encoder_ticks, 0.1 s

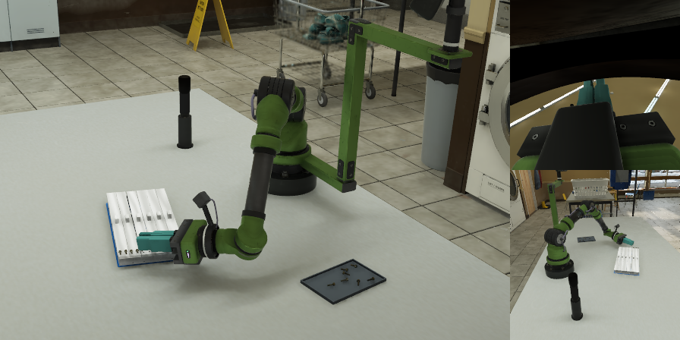R joints -52 64 -4 80 -111 99 -70, 480 230 820, 73 -67 -15, 67 74 -5, 6. Camera 950 1445 1538, -47 -79 -40, -87 50 3
1455,2777,2004,2960,789,3169,1256,6

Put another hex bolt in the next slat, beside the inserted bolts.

1454,2772,2005,2976,788,3169,1266,0
